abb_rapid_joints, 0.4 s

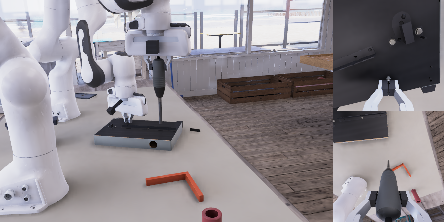R joints 14 -29 -1 149 0 61 -44, 430 -270 327, 0 0 -100, 85 -53 0, 38. L joints 52 16 -4 151 5 13 84, 349 55 52, 0 0 -100, -66 75 0, 2. Camera 260 -1189 486, 19 93 -31, 98 -21 -4
T_ROB_R: MoveAbsJ [14.2,-29.4,-0.5,148.6,-0.2,60.7,-44.0], vmax, fine, tool0;
T_ROB_R: g_MoveTo 37.7;
T_ROB_L: MoveAbsJ [51.9,16.1,-4.2,151.2,5.5,12.9,83.8], vmax, fine, tool0;
T_ROB_L: g_MoveTo 1.9;

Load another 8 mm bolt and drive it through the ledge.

T_ROB_R: MoveAbsJ [15.0,-29.4,0.6,148.3,0.4,61.0,-42.6], vmax, fine, tool0;
T_ROB_R: g_MoveTo 0.0;
T_ROB_L: MoveAbsJ [52.2,14.7,-4.6,151.5,5.1,14.0,84.1], vmax, fine, tool0;
T_ROB_L: g_MoveTo 3.0;
